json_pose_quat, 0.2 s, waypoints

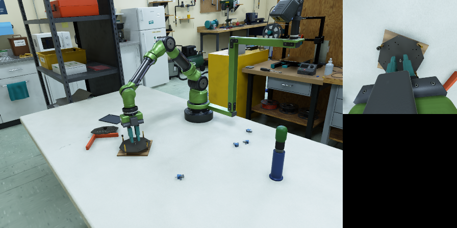R 468 53 58, 2 8 -100, 97 -25 0, 20. Camera 946 965 590, -56 -73 -38, -77 63 -6
{"arm": {"position": [0.468, 0.053, 0.058], "rotation": [0.027, -0.791, -0.610, -0.035], "gripper": 0.020}}

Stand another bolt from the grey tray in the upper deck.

{"arm": {"position": [0.466, 0.053, 0.050]}}
